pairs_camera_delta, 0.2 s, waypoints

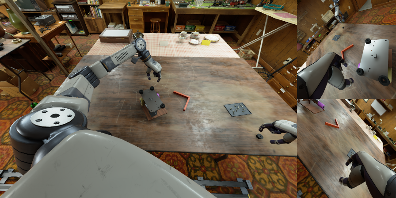R 585 179 507, -1 61 79, -29 -76 58, 28, tips 15 17 125, 15 76 125, 6 43 74, -10 40 66, -21 39 60. L 36 -130 686, -1 61 79, -94 -28 21, 28, tips 15 -17 124, 15 -76 125, 6 -44 74, -10 -40 66, -21 -39 60. Base. Head 32 52. Camera 625, 0 -61 -79

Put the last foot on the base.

R: position x=+40 y=-4 z=+28 rotation rx=+0.1 ry=+0.1 rz=-0.7 grip=+1 index index_x=+0 index_y=+0 index_z=+0 middle middle_x=+0 middle_y=+1 middle_z=-1 ring ring_x=+0 ring_y=+0 ring_z=-1 little little_x=+0 little_y=+0 little_z=+0 | L: position x=+1 y=+0 z=+0 rotation rx=-0.1 ry=+0.7 rz=+0.1 grip=-1 thumb thumb_x=+0 thumb_y=+0 thumb_z=+0 index index_x=+0 index_y=+0 index_z=+0 middle middle_x=+0 middle_y=+0 middle_z=+0 ring ring_x=+0 ring_y=+0 ring_z=+0 little little_x=+0 little_y=+0 little_z=+0 | base forward=+0 left=+0 turn_left=+0.0 | head pan=-0.4 tilt=+0.0
